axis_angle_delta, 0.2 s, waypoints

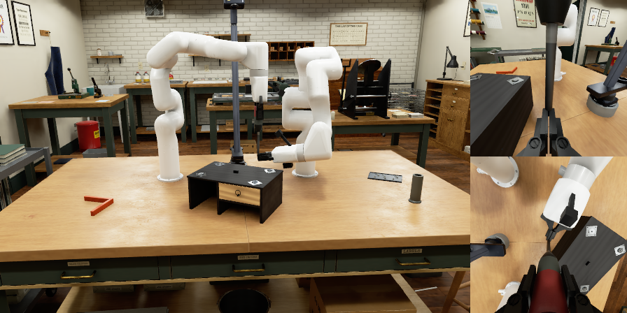R 254 80 340, 3 0 -100, 100 4 3, 36. L 267 98 156, -36 -92 -17, -93 36 0, 2. Camera 1756 -84 585, -96 4 -27, 5 100 -1

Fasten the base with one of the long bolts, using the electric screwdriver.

right position: 0.0 0.0 -0.1; rotation: 0.25 -0.73 0.64 0.6; gripper: 0.0
left position: 0.0 0.0 0.1; rotation: -0.90 0.39 -0.17 0.2; gripper: 0.0
